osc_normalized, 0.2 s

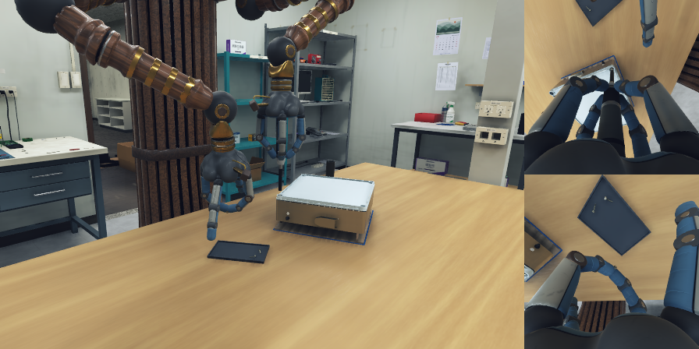R 515 -257 859, -7 14 -99, -86 -52 -1, 0, tips 0 -7 162, 131 0 169, 0 7 162, -131 0 169. L 536 -71 999, 2 1 -100, -71 -70 -2, 22, tips 0 20 178, 21 0 178, 0 -22 178, -21 0 178. Base. Camera 1210 -852 1198, -67 70 -25, 72 69 1

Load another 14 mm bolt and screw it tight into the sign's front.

[-0.002, 0.035, 0.041, 0.087, 0.074, -0.334, 1.00, 0.000, 0.000, 0.000, 0.000, 0.000, 0.000, 0.000, 0.000, 0.000, 0.000, 0.000, 0.000, 0.000, 0.000, 0.000, 0.000, 0.000, 0.000, 0.92, 0.000, 0.000, 0.000, 0.000, 0.000, 0.000, 0.000, 0.000, 0.000, 0.000, 0.000, 0.000, 0.000, 0.000, 0.000]
